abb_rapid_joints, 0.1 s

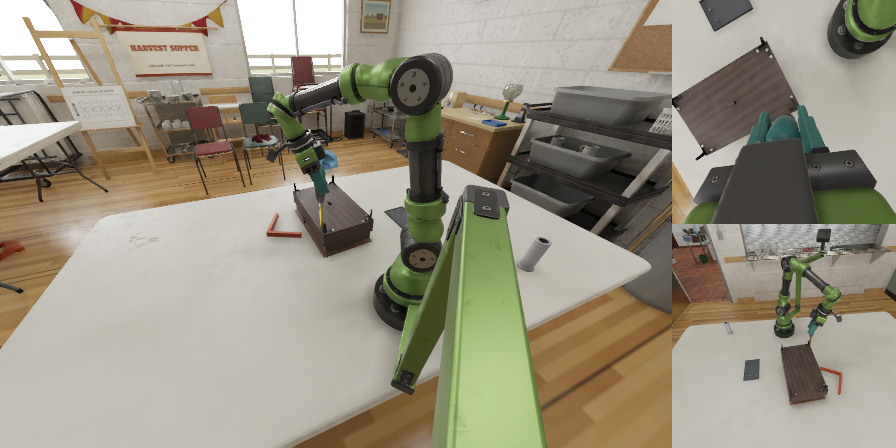R joints -13 7 -24 101 -47 108 104, 294 -99 253, -32 -20 -93, -54 84 0, 39. Camera 16 421 561, 33 -73 -60, -91 -41 0
MoveAbsJ [-13.1,7.0,-23.7,101.0,-46.7,107.8,103.8], vmax, fine, tool0;
g_MoveTo 38.5;

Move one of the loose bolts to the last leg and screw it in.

MoveAbsJ [-13.0,7.2,-23.7,101.2,-46.3,107.3,104.2], vmax, fine, tool0;
g_MoveTo 28.5;
